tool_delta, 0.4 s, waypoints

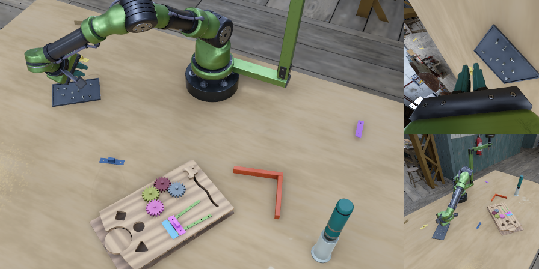R -367 906 987, 22 74 64, -43 66 -61, 12. Camera 993, 0 78 63, 100 0 0

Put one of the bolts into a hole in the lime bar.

R507490513510511563500
